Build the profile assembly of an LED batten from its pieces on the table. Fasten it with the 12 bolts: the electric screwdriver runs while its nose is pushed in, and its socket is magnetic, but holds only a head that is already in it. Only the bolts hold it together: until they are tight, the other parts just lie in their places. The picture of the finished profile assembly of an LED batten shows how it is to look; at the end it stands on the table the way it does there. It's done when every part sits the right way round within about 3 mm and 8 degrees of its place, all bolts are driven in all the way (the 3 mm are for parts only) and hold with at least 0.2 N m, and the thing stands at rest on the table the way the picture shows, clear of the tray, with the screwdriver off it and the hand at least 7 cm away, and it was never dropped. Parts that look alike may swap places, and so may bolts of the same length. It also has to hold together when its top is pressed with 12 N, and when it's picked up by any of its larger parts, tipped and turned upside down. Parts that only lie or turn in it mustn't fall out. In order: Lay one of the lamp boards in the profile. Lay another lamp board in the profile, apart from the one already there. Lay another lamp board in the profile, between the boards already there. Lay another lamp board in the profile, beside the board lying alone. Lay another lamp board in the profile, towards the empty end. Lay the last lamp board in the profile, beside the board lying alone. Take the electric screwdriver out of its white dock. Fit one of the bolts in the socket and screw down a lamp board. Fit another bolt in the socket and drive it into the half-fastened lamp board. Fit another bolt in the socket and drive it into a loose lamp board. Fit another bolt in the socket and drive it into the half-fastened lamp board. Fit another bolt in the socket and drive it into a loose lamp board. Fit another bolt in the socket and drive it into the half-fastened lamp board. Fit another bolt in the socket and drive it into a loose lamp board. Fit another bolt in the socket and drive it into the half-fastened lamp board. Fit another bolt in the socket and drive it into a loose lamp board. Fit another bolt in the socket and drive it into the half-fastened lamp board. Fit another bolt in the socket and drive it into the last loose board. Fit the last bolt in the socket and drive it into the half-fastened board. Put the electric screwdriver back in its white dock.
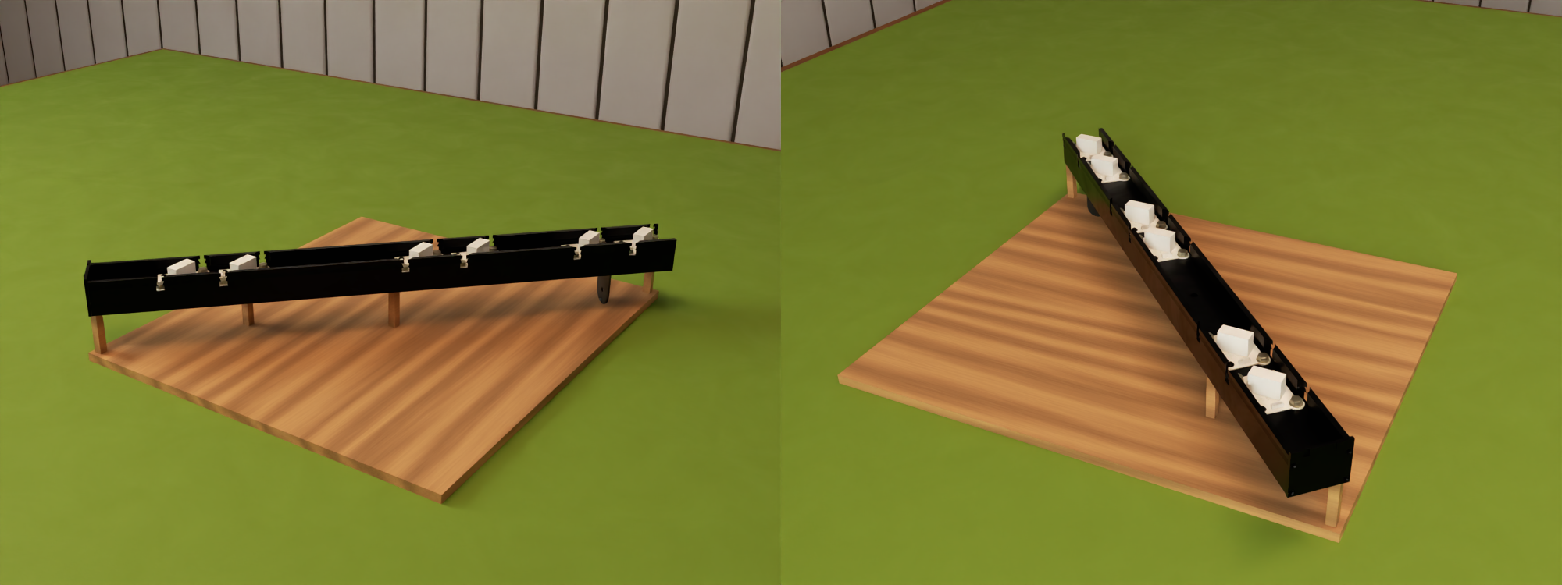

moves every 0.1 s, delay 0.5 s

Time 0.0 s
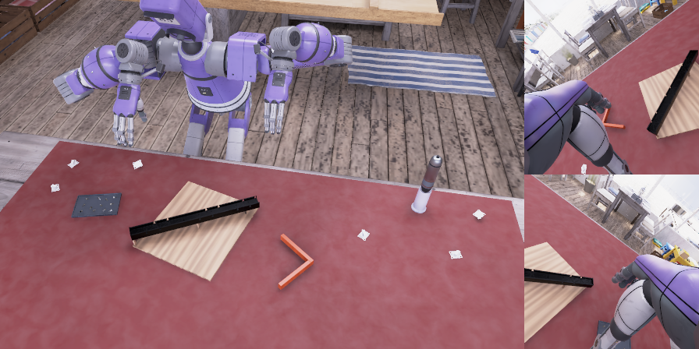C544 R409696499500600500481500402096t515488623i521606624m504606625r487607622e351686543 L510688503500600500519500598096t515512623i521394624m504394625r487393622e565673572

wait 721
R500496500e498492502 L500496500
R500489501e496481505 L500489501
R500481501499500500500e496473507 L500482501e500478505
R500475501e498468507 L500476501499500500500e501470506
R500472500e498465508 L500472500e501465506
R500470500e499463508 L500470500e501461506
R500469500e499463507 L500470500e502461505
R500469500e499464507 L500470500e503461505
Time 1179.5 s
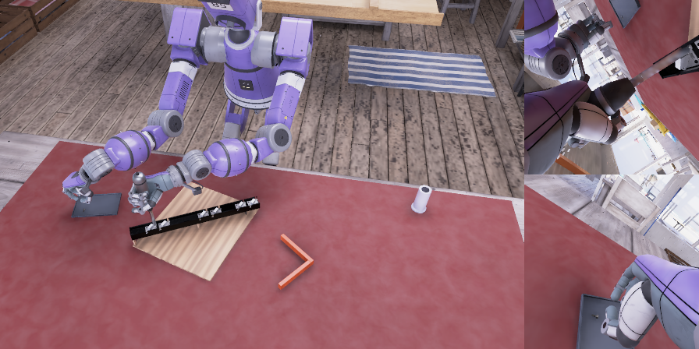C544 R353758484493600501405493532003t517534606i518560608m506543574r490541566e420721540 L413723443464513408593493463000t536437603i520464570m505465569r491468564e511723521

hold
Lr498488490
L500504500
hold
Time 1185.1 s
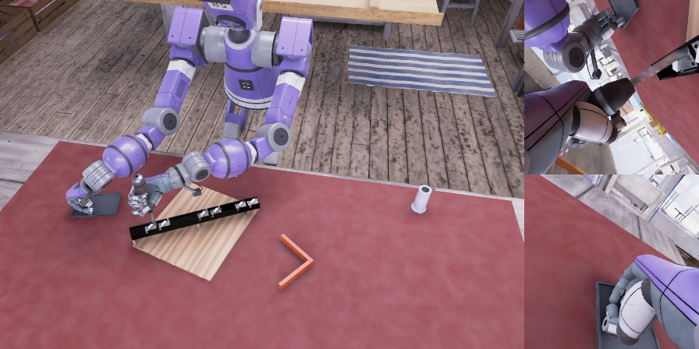C544 R353769482498600500407498536000t517538607i519554608m506543574r490541566e416719539 L412725442464514408592493462000t535437603i520464570m505465569r491468564e511722520

R502483504m500500497r500500497
R501484503t501504498m500500497r500500497
R500490502m500500497r500500497
Rm500500497r500500497
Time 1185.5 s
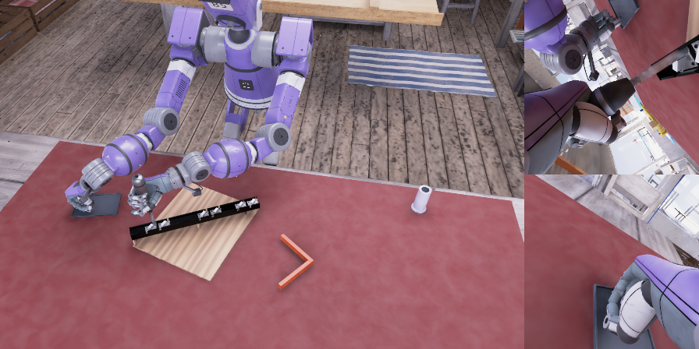C544 R353766482498600500407498536000t517540607i519552609m506543574r490541566e417719539 L412725442464514408592493462000t536437603i520464570m505465569r491468564e511722520

Rm500500497r500500497 Lr498488490
Rm500500497r500500497
Rm500500497r500501497
Rt501503498i501497498m500500499r500500499
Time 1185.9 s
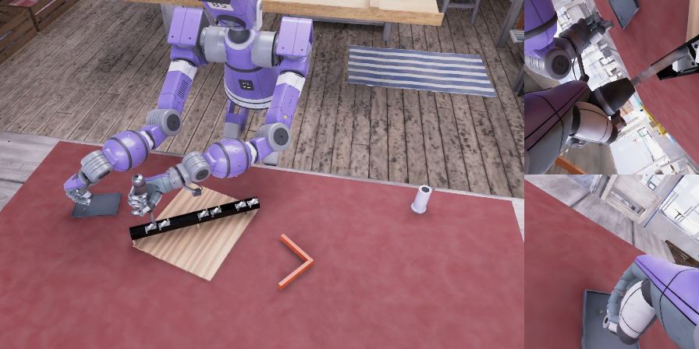C544 R354759484498600500407498536000t518540606i519551608m506543572r490541563e419720539 L412725442464514408592493462000t536437603i520464570m505465569r491468564e511722520

Rt500499499i500502499m500500502r500500503
Rt500495500i499507500m500501504r500499506
Rt500494501i499509500m500500506r500499506 Lm501492489
Rt500495501m500500506r500500505 Lr499488490
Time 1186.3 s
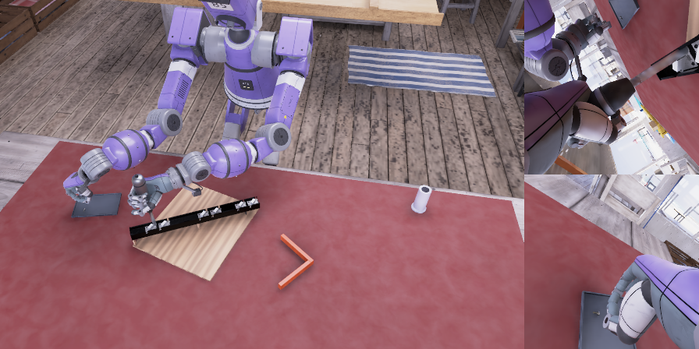C544 R354758484498600500407498536000t518540606i519551608m507544568r490541560e419720539 L412725442464514408592493462000t536437603i520464570m505465569r490468564e511722520

Rm500499503
Rm500500501r500500501
hold
hold
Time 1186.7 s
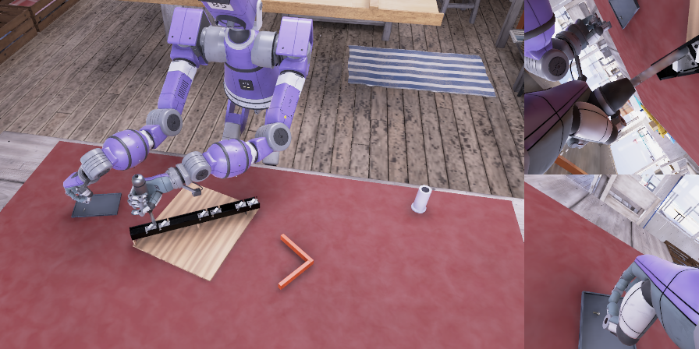C544 R354758484498600500407498536000t518539606i519554607m507544569r490541562e419720539 L412725442464514408592493462000t536437603i520464570m505465569r490468564e511722520

Li501492487r500488489
hold
Lm500492488
Lr499488490
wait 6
Li502492487
hold
hold
hold
L501505500
hold
hold
Le508494494
Lr498488490
hold
hold
L500505500
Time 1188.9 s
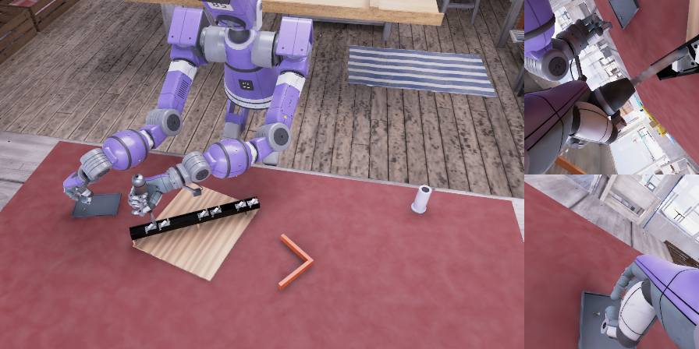C544 R354758484498600500407498536003t518534606i519561608m507543574r490540566e419720539 L413725442464514408592493462000t536437603i520464570m505465569r491468564e511722520

Lr499488490
hold
hold
hold
Li501492487
